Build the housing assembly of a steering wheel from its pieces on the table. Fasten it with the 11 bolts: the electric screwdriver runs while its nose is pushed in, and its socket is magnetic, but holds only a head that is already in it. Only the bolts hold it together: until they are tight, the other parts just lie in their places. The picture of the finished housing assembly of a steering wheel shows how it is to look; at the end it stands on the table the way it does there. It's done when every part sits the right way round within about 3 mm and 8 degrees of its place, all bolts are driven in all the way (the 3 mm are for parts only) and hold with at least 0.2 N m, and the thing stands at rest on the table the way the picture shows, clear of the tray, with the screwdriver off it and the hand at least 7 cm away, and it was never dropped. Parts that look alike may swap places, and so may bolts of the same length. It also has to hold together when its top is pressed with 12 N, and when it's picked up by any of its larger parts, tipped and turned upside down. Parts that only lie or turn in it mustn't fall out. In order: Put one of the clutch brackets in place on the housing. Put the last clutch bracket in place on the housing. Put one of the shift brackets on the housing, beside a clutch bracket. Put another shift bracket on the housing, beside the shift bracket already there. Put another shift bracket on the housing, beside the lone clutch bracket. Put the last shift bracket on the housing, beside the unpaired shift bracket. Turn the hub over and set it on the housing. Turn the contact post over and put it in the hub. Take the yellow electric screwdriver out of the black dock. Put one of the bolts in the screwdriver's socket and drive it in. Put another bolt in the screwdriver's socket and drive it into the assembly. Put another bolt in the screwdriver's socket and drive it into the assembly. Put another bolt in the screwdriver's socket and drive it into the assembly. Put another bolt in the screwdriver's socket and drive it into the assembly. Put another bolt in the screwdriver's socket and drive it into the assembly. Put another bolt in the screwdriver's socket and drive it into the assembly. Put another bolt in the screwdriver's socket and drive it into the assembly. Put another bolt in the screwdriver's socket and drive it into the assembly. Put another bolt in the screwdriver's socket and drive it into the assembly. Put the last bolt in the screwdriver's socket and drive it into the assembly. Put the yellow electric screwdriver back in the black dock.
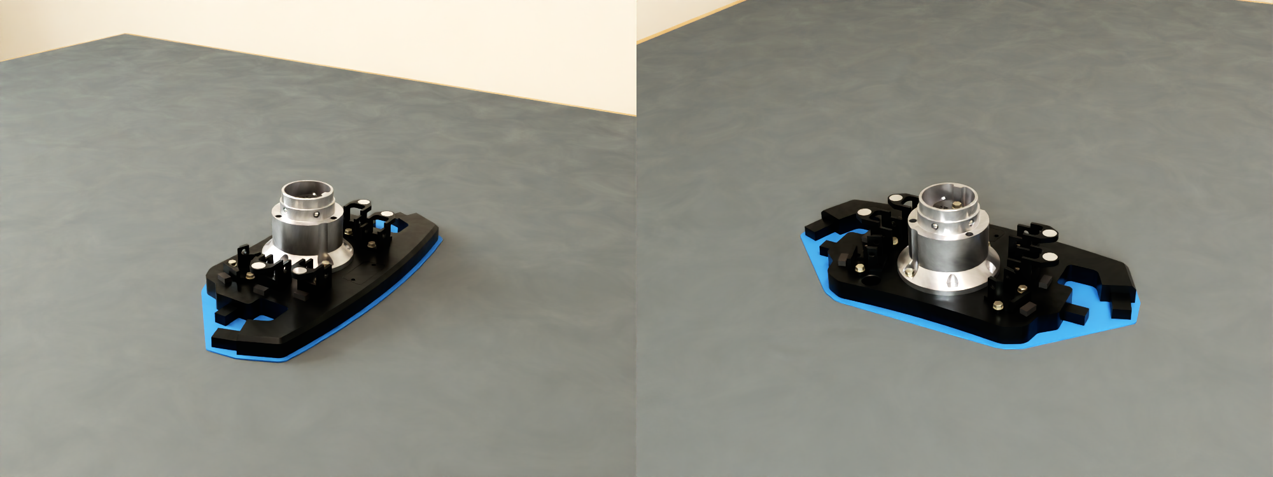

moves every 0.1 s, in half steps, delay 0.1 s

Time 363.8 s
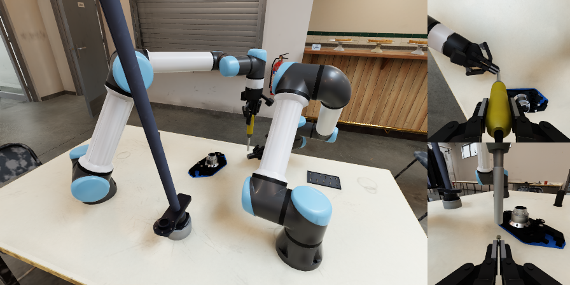C528 R546652494406515469469500595002 L543604493500600500438500422030

hold
hold
hold
hold
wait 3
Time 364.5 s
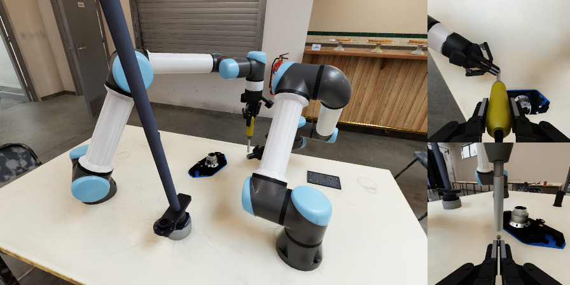C528 R546652494406515469469501595002 L543605493500600500438500422030

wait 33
L498504499
L497510497
L497514497
L494514498
L497510500
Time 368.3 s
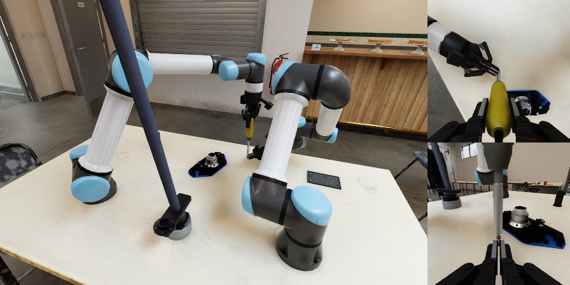C528 R546652494406515469469501595002 L542608493500600500438500422030

L503502503
R500498500 L506500502
L506500502
L504500498
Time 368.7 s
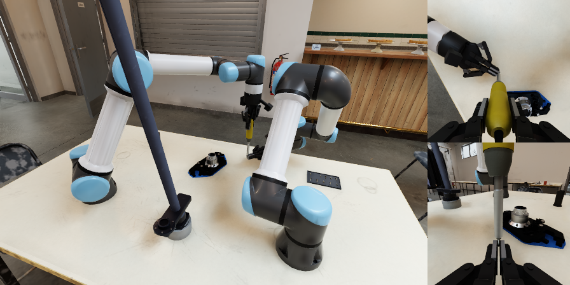C528 R546652494406515469469501595002 L543609493500600500438500422030

L500500494500500497500
L495500496
L493500499
L497500500
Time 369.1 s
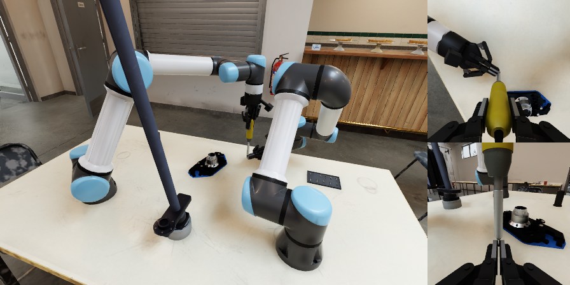C528 R546652494406515469469501595002 L542609492500600501438501422030

L501500498
L503500500
hold
hold
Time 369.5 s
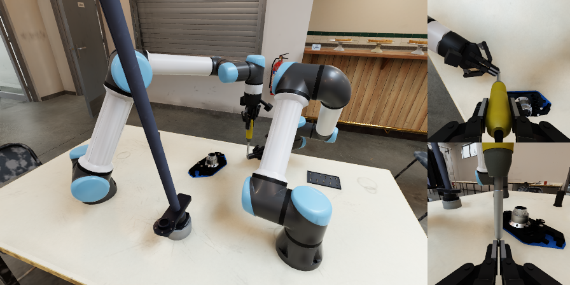C528 R546652494406515469469501595002 L542609493500600501438501422030

hold
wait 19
L500500500498490499500
L502500501498472499500
L502500501498458499500
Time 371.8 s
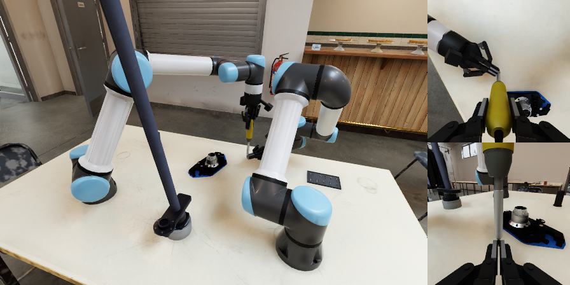C528 R546652494406515469469501595002 L542609493500600501442501418030

L503502500500454500500
L501502498500458500500
L500502500498464499500
L500500500500484497500
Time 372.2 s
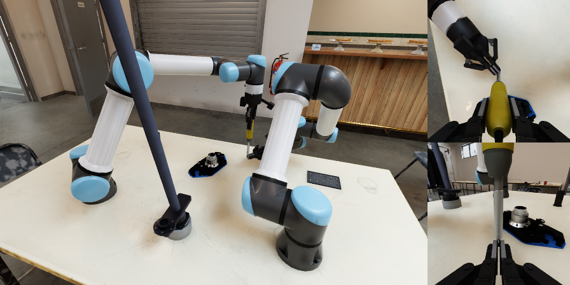C528 R546652494406515469469501595002 L543609493500600500472500404030

L500500500498518499500
L500500500500540500500
L500500500498546499500
L500500500498546499500
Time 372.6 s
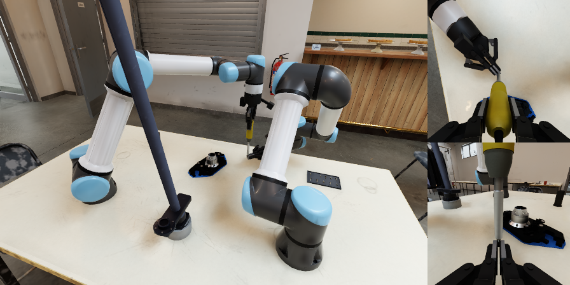C528 R546652494406515469469501595002 L542609493500600500458500409030

L502502501500546500500
L502502501500546500500
L500500500498544499500
L500500500498544499500
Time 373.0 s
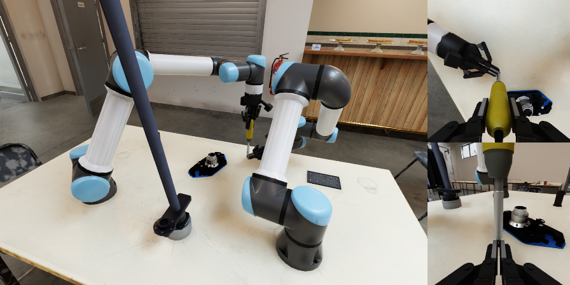C528 R546652494406515469469501595002 L543609493500600500429500430030

L501500498500544500500
L500500500500546500500
L500500500500546500500
L500500500498542499500
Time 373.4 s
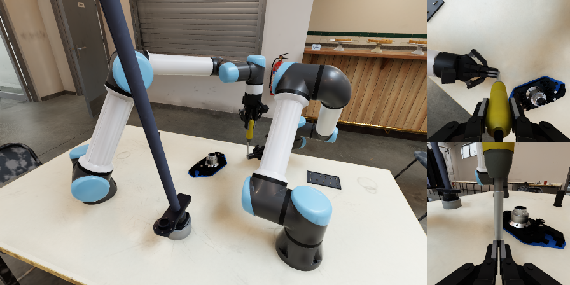C528 R546652494406515469469501595002 L543609493500600501409501458030

L500500500500538500500
hold
L500502500500488500500
L500502500500476500500
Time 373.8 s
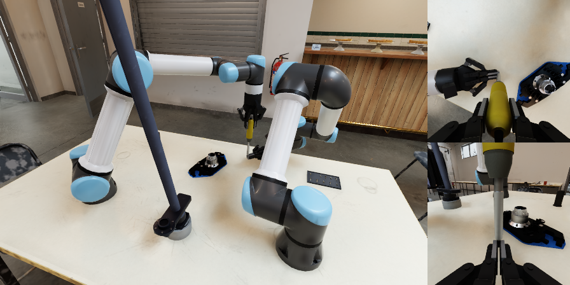C528 R546652494406515469469501595002 L543609493500600501403501477030

L500504500500490500500
L500504500500502500500
hold
hold
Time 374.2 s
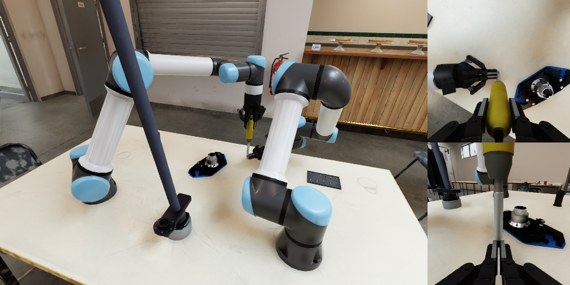C528 R546652494406515469469501595002 L543609493500600501405500470030

hold
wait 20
L502500501498514499500
L502500501498534499500
L502500501500544500500
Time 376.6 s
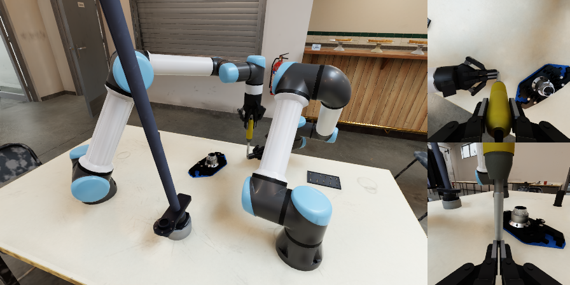C528 R546652494406515469469501595002 L543609493500600500402500482030

L503498500501546498500
L500498500501540498500
L500498500501534498500
L500496500500510500500
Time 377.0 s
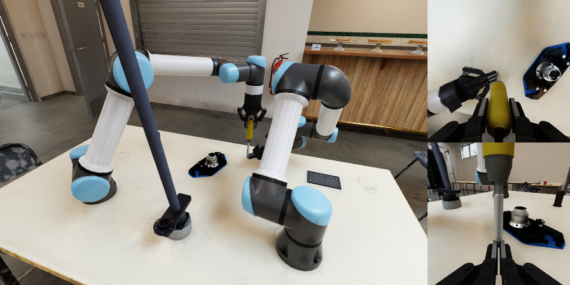C528 R546652494406515469469501595002 L543609493500600500401500513030

L500496500500476500500
L500496500501458498500
L500496500501454498500
L502498501498454499500
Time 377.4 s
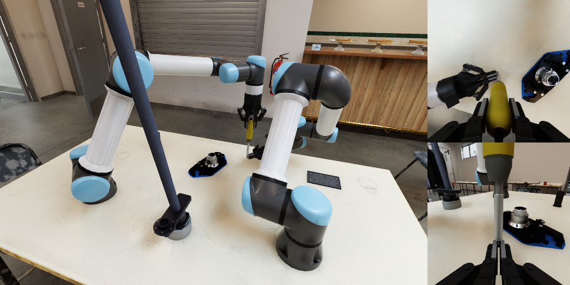C528 R546652494406515469469501595002 L543609493500600500401500488030

L502498501498454499500
L500498500501454498500
L500498500501454498500
L500498500501456498500
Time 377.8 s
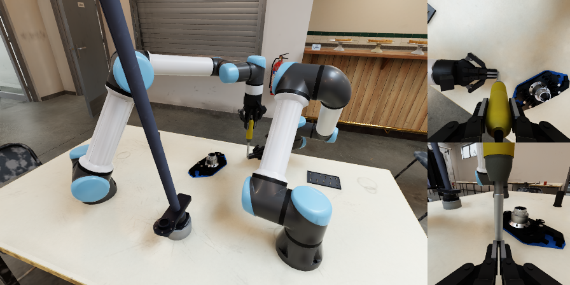C528 R546652494406515469469501595002 L543609493500600500411500454030

L500498500501456498500
L500496500501454498500
L502496501500454497500
L502498501500458497500
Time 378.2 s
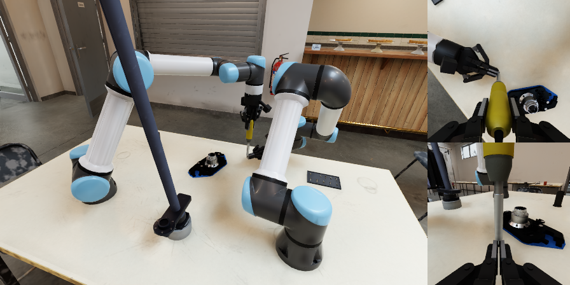C528 R546652494406515469469501595002 L542609493500600500432500426030

L500498500501464498500
L500498500501488498500
L502498501500518497500
L502500501500522497500
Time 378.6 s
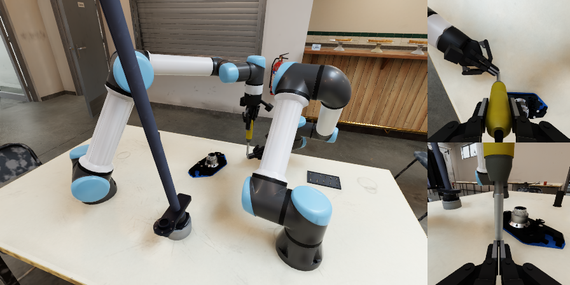C528 R546652494406515469469501595001 L542609493499600499439499420030

L503502500503506497500
hold
hold
L502500501500500497500
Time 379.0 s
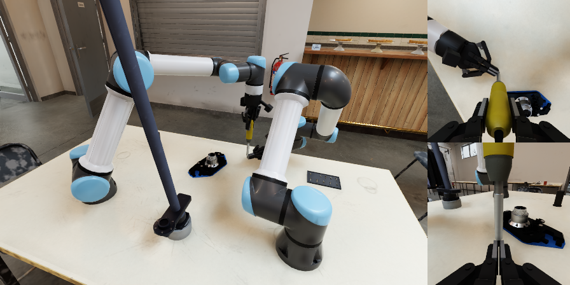C528 R546652494406515469469501595001 L542610493499600500437500422030

hold
hold
L500500500
hold
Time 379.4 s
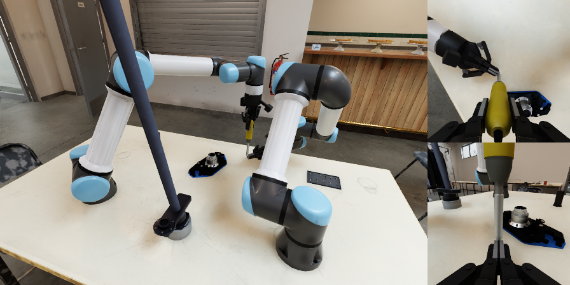C528 R546652494406515469469501595000 L542610493500600500437500422030

R500500500502500501506
R500500500502500501506
hold
hold
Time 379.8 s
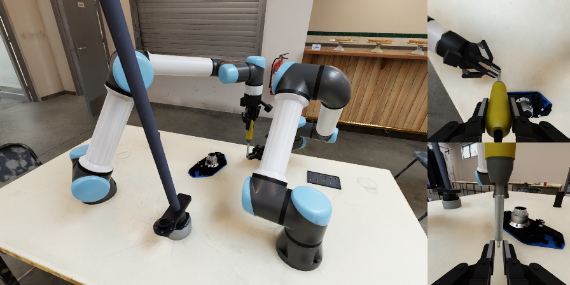C528 R546652494406515469469500595012 L543610493501600500437500422030

hold
L500494500
L502482501
L502472501
L500472500
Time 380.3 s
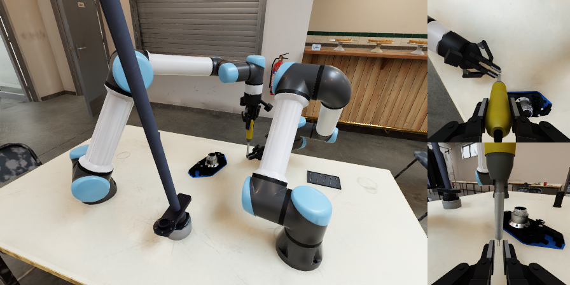C528 R546652494406515469469500595012 L543608493501600500437500422030

L501482498
L501492498
L500498500
hold
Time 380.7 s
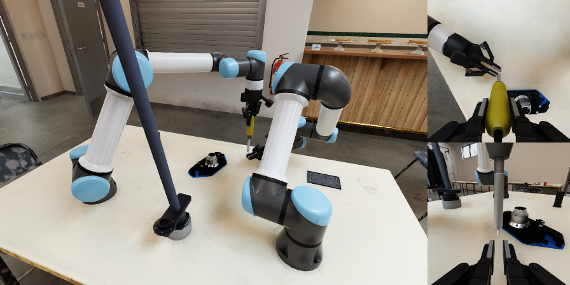C528 R546652494406515469469500595012 L543605493500600500437500422030

hold
hold
hold
hold
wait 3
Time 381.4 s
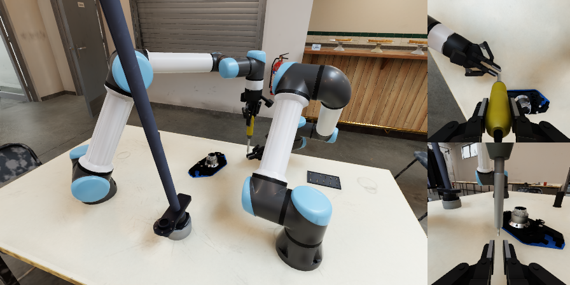C528 R546652494406515469469500595012 L543605493501600500437500422030

hold
hold
hold
hold
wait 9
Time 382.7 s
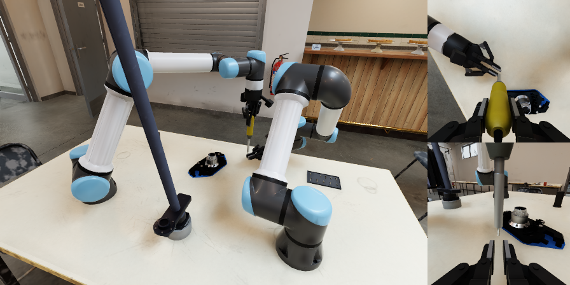C528 R546652494406515469469500595012 L543605493501600500437500422030

hold
hold
hold
hold
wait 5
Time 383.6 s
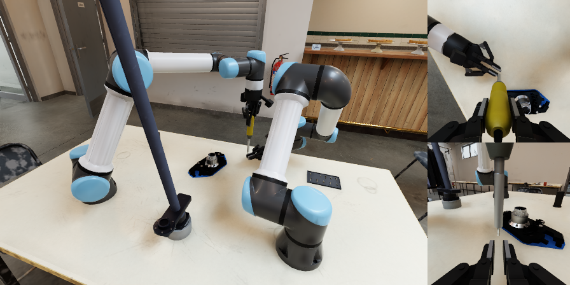C528 R546652494406515469469500595012 L543605493501600500437500422030

hold
hold
hold
hold
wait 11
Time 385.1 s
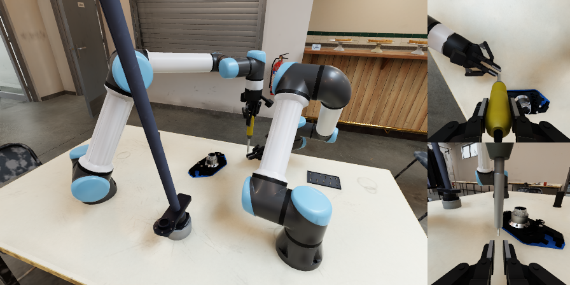C528 R546652494406515469469500595012 L543605493501600500437500422030

hold
hold
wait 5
R500500500500500500505
hold
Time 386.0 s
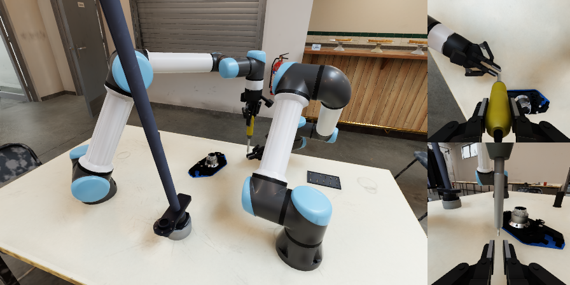C528 R546652494406515469469500595012 L543605493501600500437500422030

hold
R507498504500500500497 L500488500
R522496508 L497474500
R536496507504500495500 L482464506
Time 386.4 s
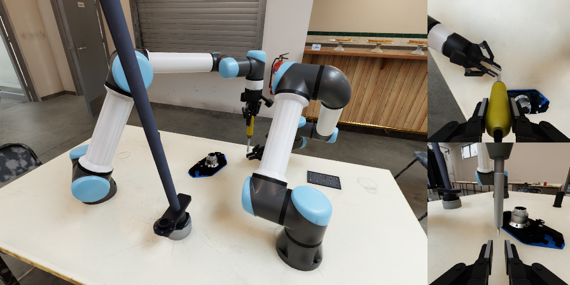C528 R547651494406515469469500595013 L543603493501600500437500422030

R546496502512498489500 L461462514
R555496497520496483500 L436472522
R563498491527494478500 L413486528
R567496487531492474500 L403502533
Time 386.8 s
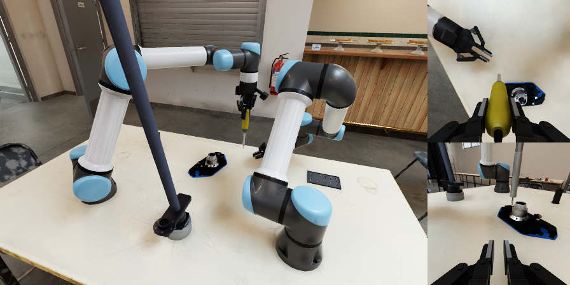C528 R558651494409527470467492594014 L532597497501600500437501422030

R568496482529492472500 L403510533
R568496479529490472500 L406520532
R568496477529488472495 L406530530
R569496478528488471500 L413544528
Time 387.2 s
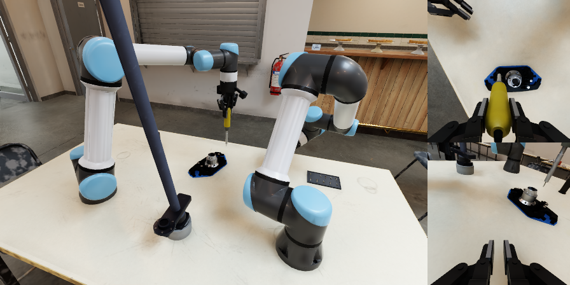C528 R573650490418550473458479588014 L511600504501600500437501422030

R572500478528486471500 L420556529
R569500478528484471500 L445562521
R568498477526484470500 L474560509
R569498475525482468500 L492550503
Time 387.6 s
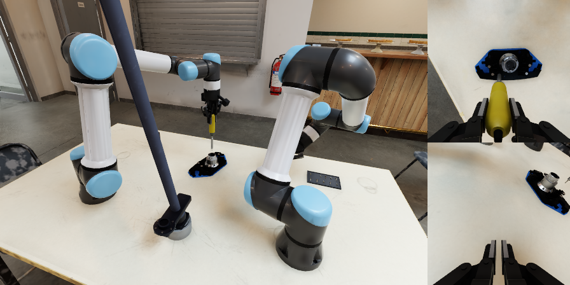C528 R587650486430568477447472580007 L497611509501600500437501422030

R569498472523482470500 L499532502
R569498472523482470500 L502514501
R567502471522480469500
R567504471520478467500
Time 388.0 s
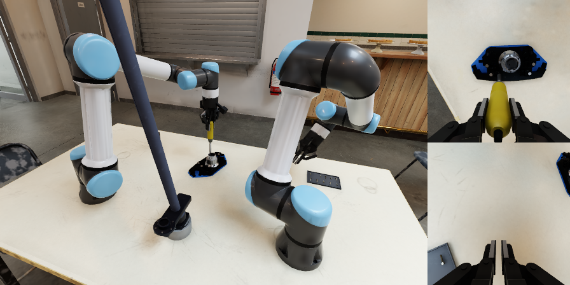C528 R604650480452586485429472565007 L496619509500600500437500422030

R566506472517480468500
R569510472517480468500
R569514472516478469500
R566518472515476468500
